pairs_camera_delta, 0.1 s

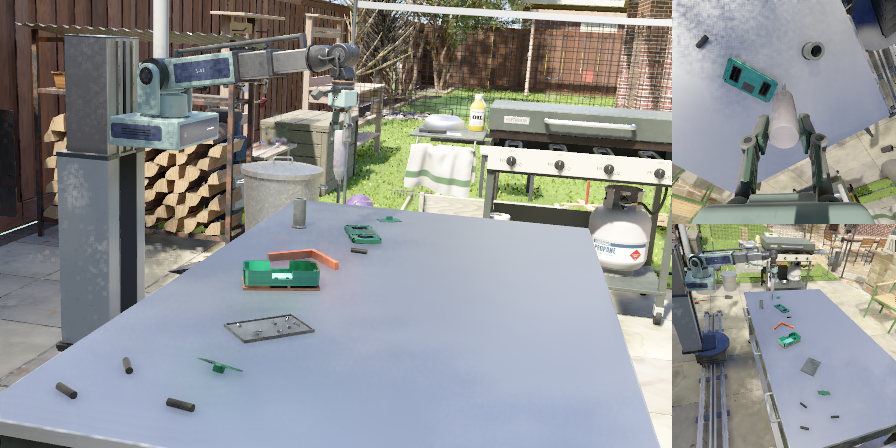R 14 -252 2315, -4 97 23, -64 -20 74, 37. Base. Camera 555, 5 -97 -23

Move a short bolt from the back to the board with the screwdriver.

position x=+36 y=+28 z=+2 rotation rx=-0.1 ry=+0.0 rz=-0.2 grip=-37
